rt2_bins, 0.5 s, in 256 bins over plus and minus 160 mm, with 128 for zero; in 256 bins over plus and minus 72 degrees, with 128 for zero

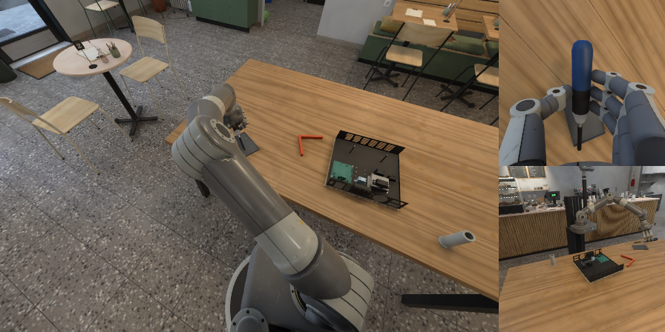R 702 397 93, 44 1 -90, 47 -85 23, 26, tips 0 -26 175, 30 22 177, 0 22 178, -30 23 178. Base. Head 12 56. Camera 10 172 782, 55 12 -83, 21 -98 0

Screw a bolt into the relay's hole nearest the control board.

0 124 105 139 133 129 133 237 128 128 128 128 128 128 128 128 128 128 128 128 128 128 128 128 128
